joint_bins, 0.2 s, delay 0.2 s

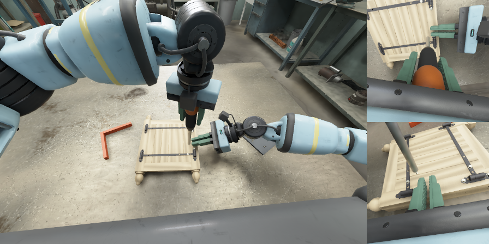R joints 93 54 -91 112 -55 25 -67, 452 -73 811, 8 89 -44, 100 -9 0, 7. L joints 128 6 -84 94 -81 96 65, 438 -48 973, 0 0 -100, -41 -91 0, 37. Torso joints 363. Base. Head -5 52. Camera 205 -6 1257, 61 -5 -79, -9 -100 0

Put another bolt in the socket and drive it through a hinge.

140 141 125 129 129 148 150 20 127 125 128 137 129 126 139 0 128 128 128 128 128 128
